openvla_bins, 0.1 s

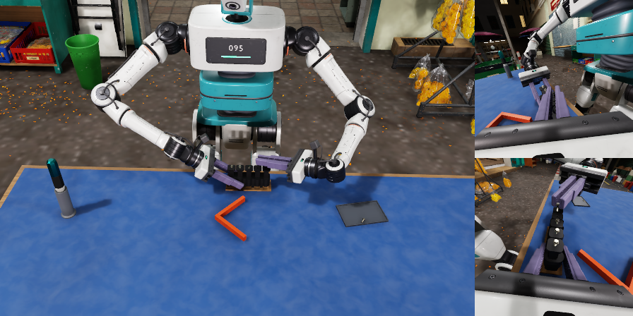R 7 79 1562, 83 44 34, -2 64 -77, 41. L 79 7 1505, -89 -13 45, 43 -57 70, 8. Base. Camera 1082, 1 -77 -64

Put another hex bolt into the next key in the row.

128 128 128 128 128 128 1 128 128 128 128 128 128 8 128 128 128
